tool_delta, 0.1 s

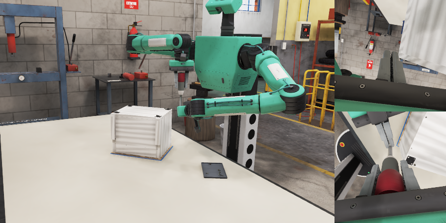R 71 228 1463, 1 100 0, -98 1 -21, 36. L 76 364 1452, -30 34 89, -95 0 -32, 2. Base. Camera 559, 0 24 97, 100 -2 0

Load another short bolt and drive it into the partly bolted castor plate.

R500500500499500500491 L499500500500500500515 B500500500
